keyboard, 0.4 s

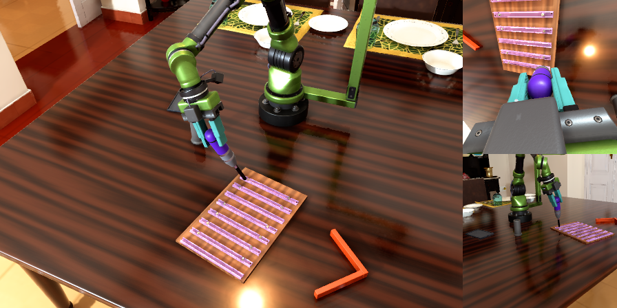R -71 640 750, 29 93 -24, -85 36 38, 35. Camera 819, -3 68 74, 100 4 0

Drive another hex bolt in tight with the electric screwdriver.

> d11 r20 s44 k2 e1 j12 x35
